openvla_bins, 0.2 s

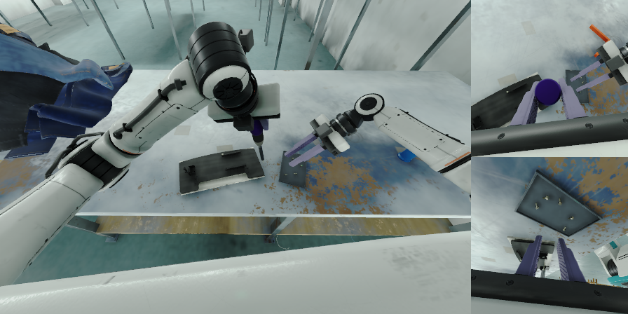R 202 6 571, -64 55 54, 19 79 -58, 32. L 58 -86 428, 30 8 95, 95 -1 -30, 37. Base. Head -6 54. Camera 527, 0 -59 -81

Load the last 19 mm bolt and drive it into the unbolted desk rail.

96 127 125 126 124 127 77 94 128 127 132 130 172 2 128 128 128 128 128
